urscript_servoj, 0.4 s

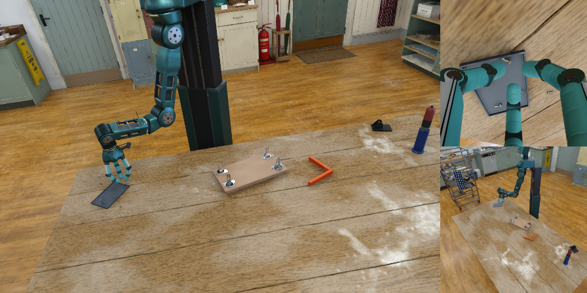R joints 26 12 92 -27 -108 -85, 401 -176 51, 16 18 -97, 61 76 24, 24, tips 0 -20 152, 17 10 153, -18 10 153. Torso joints 715. Base. Camera 1107 736 870, -72 -40 -56, -41 90 -11
servoj([0.4619, 0.2059, 1.6113, -0.4744, -1.8803, -1.4847])
rq_move(214)
set_thumb([0.000, -0.020, 0.152])
set_index([0.017, 0.010, 0.153])
set_middle([-0.018, 0.010, 0.153])
set_torso([0.715])
set_base([0.000, 0.000, 0.0000])

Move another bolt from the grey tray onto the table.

servoj([0.4804, 0.2019, 1.5925, -0.4622, -1.8665, -1.4781])
